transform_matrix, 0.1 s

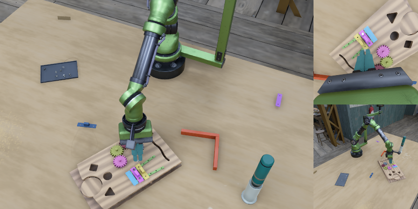R 470 116 73, 20 12 -97, 53 -85 0, 5. Camera 936 397 993, -57 -26 -78, -42 91 0
matrix: 0.828 0.525 0.195 0.470 0.512 -0.851 0.119 0.116 0.229 0.001 -0.974 0.073; gripper: 0.005

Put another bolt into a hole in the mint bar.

matrix: 0.830 0.522 0.197 0.470 0.509 -0.853 0.119 0.117 0.230 0.002 -0.973 0.070; gripper: 0.000
